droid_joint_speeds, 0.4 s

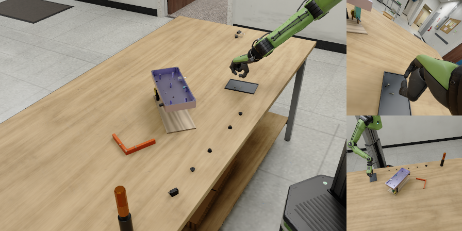R joints -28 48 93 -59 97, 292 -540 55, 4 -6 -100, 32 -94 7, 3, tips 17 34 107, 18 61 108, 6 43 74, -10 40 66. Torso joints 817. Base. Camera 1150 780 937, -29 -76 -58, -92 38 -4

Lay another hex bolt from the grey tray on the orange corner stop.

[-0.12, -0.05, -0.11, 0.42, -0.27, 0.97, 0.000, 0.000, 0.000, 0.000, 0.000, 0.000, 0.000, 0.000, 0.000, 0.000, 0.000, 0.000, 0.000, 0.000, 0.000, 0.000]
